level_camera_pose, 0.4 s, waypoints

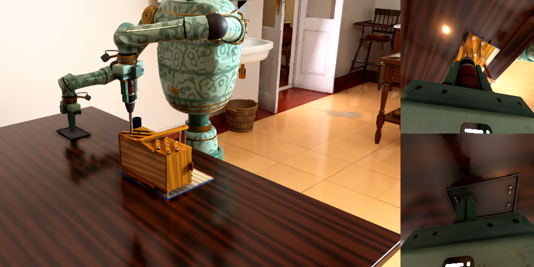R -585 739 1998, -1 100 1, 68 1 -73, 2. L -239 453 1528, 0 100 0, 51 0 86, 35. Base. Camera 757, 0 36 93, 100 -1 0
R354685749499600501568501427002 L440613632500600500551500586035 B500500500

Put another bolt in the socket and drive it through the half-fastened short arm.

R358680745507600495561492421000 L440613632500600500551500586025
